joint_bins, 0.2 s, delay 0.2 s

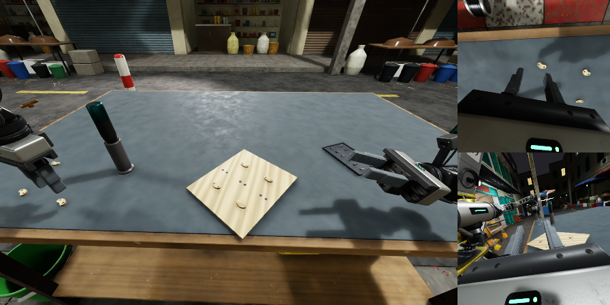R joints 56 75 -76 91 10 81 -112, 394 -248 141, -2 97 26, 100 2 0, 41. L joints 127 82 -120 107 -83 95 9, 371 415 76, -1 0 -100, 26 97 0, 42. Torso joints 238. Base. Camera 127 4 365, 79 4 -61, 5 -100 0

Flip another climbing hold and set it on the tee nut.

128 128 128 128 128 128 128 94 119 128 125 125 124 117 114 97 128 128 128 128
